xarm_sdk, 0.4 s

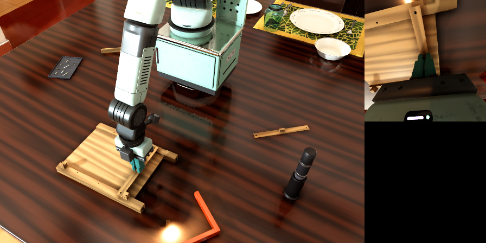R 485 56 44, -1 2 -100, -3 100 2, 7. Camera 919 451 813, -61 -34 -71, -49 87 0
arm.set_servo_cartesian([484.5, 55.5, 43.7, 179.1, -0.7, -178.4])
arm.set_gripper_position(60)

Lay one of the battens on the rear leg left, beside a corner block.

arm.set_servo_cartesian([484.1, 56.3, 39.6, 179.1, -0.6, -178.3])
arm.set_gripper_position(3)
